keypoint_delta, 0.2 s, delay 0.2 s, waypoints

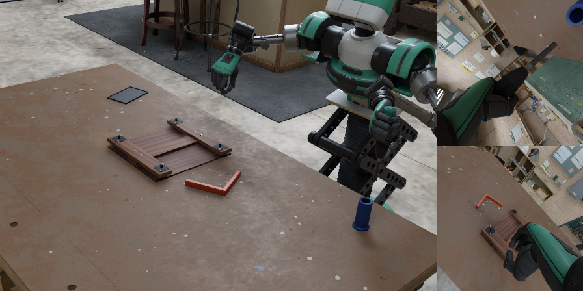R 69 776 1856, 0 100 0, -54 0 -84, 0, tips 17 36 107, 18 58 108, 7 43 74, -10 40 66, -22 39 60. L 500 653 1304, 54 9 -84, 83 -19 52, 0, tips 36 -65 102, 20 -36 70, 5 -34 70, -9 -30 67, -21 -28 66. Base. Camera 1714, 2 47 88, 100 -5 0

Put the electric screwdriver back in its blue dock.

R500500501499500499499500499t500501500i500500500m499501500r500500500l501500500 L490509500500502500500502500t497496498i501491482m500490486r498489484l499487482 B500500500
